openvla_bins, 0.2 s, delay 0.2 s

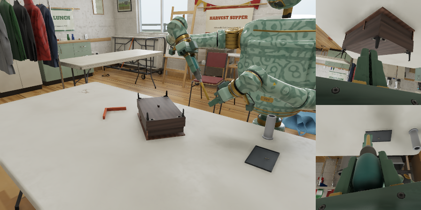R 164 -156 915, 37 92 -10, 57 -14 81, 34. L 230 -7 891, -48 40 78, -77 24 -59, 2. Base. Camera 515, -1 -93 -36

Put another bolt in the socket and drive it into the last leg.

128 128 128 128 128 128 0 128 127 128 128 128 128 0 128 128 128
